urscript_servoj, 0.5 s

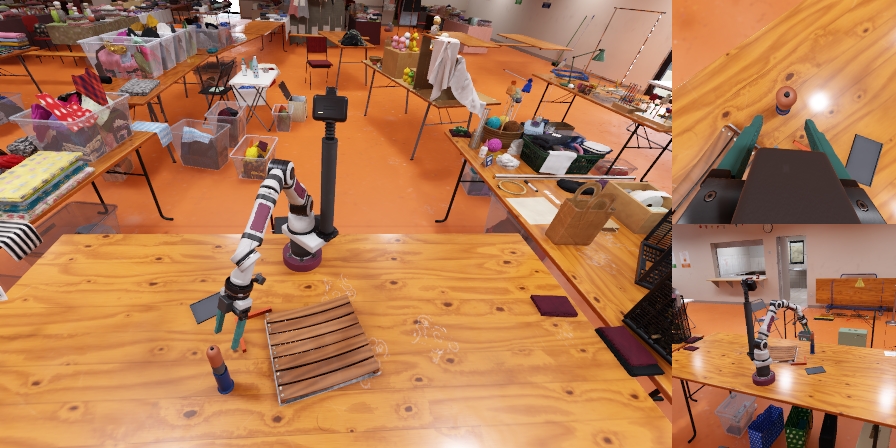R joints -30 32 84 -29 51 23, 491 229 215, 41 2 -91, 5 -100 0, 62. Camera 667 728 979, -61 -50 -62, -66 75 5
servoj([-0.5195, 0.5553, 1.4590, -0.5051, 0.8830, 0.3969])
rq_move(59)

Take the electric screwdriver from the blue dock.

servoj([-0.5163, 0.5735, 1.4516, -0.5110, 0.8630, 0.4088])
